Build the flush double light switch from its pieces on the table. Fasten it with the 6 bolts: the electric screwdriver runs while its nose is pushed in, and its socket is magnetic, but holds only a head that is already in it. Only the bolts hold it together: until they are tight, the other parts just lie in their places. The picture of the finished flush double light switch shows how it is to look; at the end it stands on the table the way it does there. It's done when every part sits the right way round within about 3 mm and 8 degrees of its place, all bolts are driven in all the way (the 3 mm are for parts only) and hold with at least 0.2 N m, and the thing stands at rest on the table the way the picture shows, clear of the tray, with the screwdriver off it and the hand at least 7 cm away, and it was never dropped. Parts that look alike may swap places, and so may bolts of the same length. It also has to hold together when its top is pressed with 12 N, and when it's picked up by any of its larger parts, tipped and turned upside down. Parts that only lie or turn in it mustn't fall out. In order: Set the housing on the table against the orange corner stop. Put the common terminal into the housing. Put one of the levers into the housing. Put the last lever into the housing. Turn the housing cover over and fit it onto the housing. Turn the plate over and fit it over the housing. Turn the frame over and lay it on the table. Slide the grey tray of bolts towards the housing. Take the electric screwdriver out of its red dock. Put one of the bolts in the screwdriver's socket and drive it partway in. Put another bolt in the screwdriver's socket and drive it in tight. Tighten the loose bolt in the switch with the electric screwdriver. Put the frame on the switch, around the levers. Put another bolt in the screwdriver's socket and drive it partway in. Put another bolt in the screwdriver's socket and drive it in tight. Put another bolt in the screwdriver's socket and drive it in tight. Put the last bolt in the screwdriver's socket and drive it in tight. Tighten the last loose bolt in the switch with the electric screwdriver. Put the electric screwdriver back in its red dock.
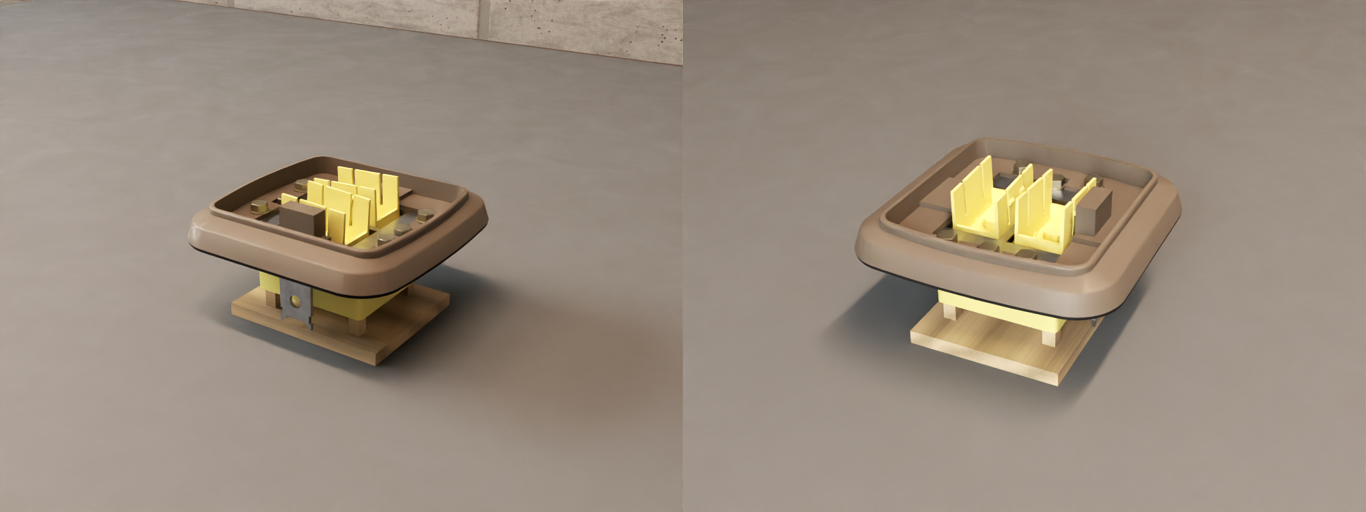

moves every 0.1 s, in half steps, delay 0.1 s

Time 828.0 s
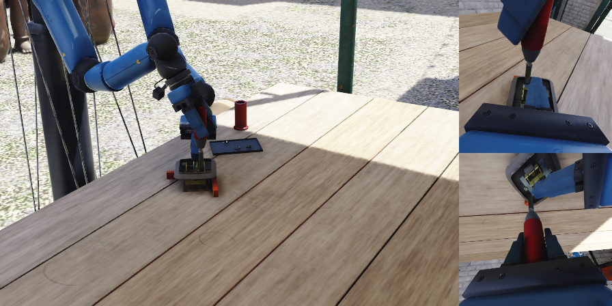C523 R482643620545587480541500591037e399622679 L473663628494541409400500506000e444618752

L500512500
L498512499
L500512500
R499504502 L500510500
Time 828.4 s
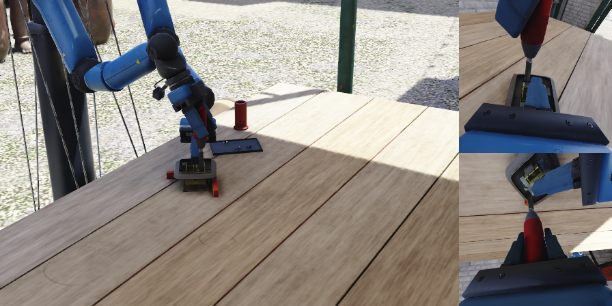C523 R482643620545587480541500591037e399622679 L473665628494541409400500506000e444618751

L502510501
R500504500 L500510500
R500504500
hold
hold
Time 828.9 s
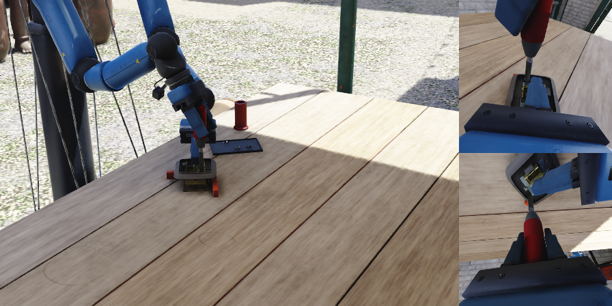C523 R482643620545587480541500591037e399622679 L473665628494540409400500507000e445617751

hold
hold
hold
hold
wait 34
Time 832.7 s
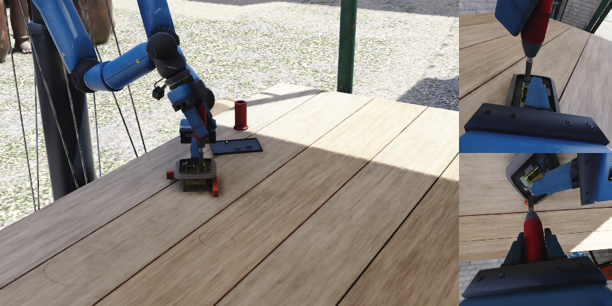C523 R482643620545587480541500591037e399622679 L473665628494540409400500506000e445617751

R500502500502498501500
R500498500502494501500
R499494502502494501500
R500490500
R500486500501498503500
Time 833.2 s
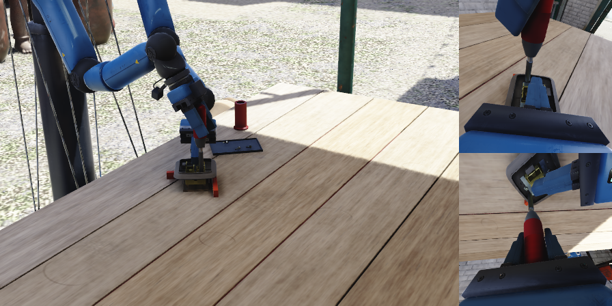C523 R482643620546587482538500593037e399622679 L473665628494540409400500507000e445617751

R500484500
R501488498
R501490498
R501492498
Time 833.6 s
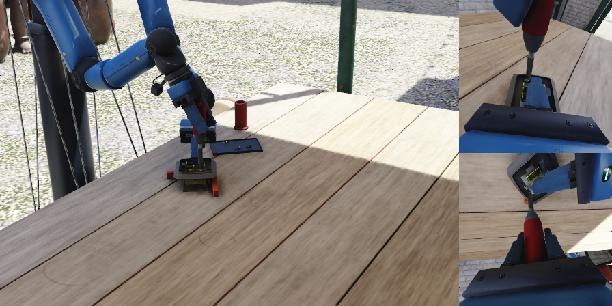C523 R482640620545587482537500593037e400621678 L473665628494540409400500507000e445617751

hold
hold
hold
hold
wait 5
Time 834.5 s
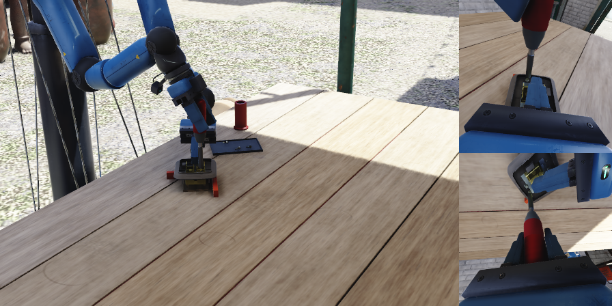C523 R482639620545587482537500593037e400621678 L473665628494540409400500506000e445617751

hold
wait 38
R500494500 L499508502
R502488501 L499504502
R508480506501492498500 L499494502
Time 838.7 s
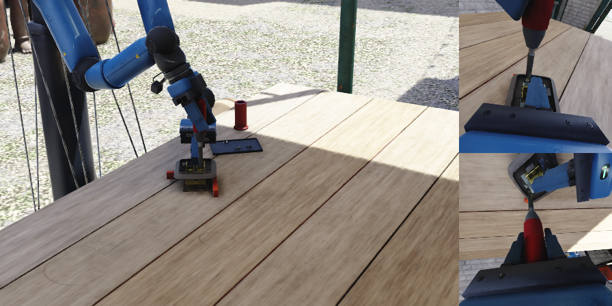C523 R482639620545587482537500593037e400621677 L473665628494540409400500506000e445617751

R516474512500484500500 L499482502
R529470522500472500500 L500474504501504494500
R543470535500458500500 L502472510503510484500
R551474541500450500500 L506478516504516473500
